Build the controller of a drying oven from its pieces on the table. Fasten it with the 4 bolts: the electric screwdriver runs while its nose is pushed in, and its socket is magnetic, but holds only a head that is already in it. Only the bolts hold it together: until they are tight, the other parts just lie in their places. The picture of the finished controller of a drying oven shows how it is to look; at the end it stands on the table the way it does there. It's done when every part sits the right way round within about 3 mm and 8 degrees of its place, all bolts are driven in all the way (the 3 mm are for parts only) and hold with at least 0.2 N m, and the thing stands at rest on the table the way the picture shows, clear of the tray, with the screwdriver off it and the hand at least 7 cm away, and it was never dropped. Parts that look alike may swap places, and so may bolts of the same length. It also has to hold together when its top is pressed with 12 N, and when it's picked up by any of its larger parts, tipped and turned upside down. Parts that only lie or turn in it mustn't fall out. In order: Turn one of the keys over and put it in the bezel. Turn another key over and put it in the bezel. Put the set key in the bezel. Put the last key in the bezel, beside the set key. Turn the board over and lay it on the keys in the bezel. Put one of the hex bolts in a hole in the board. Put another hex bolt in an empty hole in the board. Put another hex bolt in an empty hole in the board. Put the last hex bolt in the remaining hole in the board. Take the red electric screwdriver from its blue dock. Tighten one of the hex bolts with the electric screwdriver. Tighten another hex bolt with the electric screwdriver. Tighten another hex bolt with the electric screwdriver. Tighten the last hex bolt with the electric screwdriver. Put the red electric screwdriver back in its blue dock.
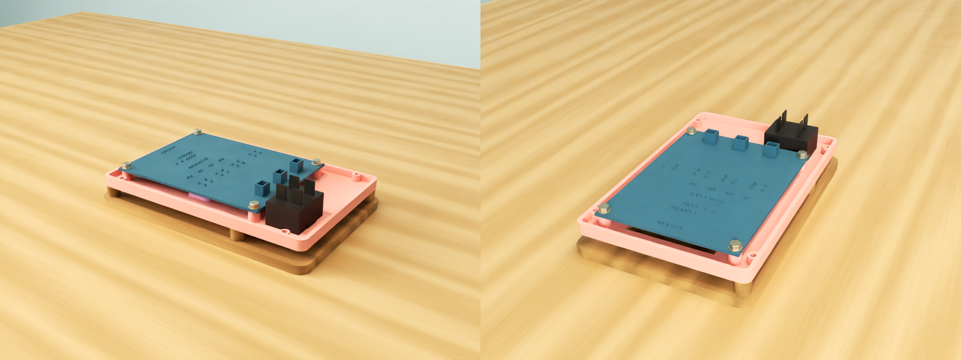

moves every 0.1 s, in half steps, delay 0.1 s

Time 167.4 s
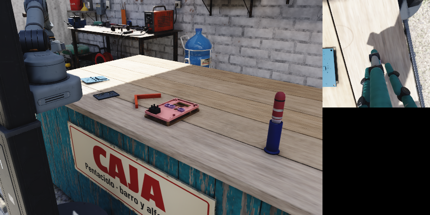C523 R358611615525594477476483404042e355517581

hold
hold
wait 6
R500502500
R503508500
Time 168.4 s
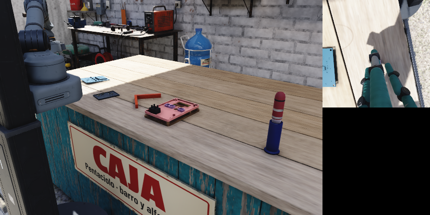C523 R358611615525594477476483404042e355516581

R501514499
R500520497
R499522499
R500520500
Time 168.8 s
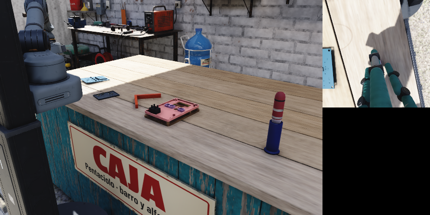C523 R358614615525594477476483404042e355518582

R501516501
R503510500
R503506500
hold
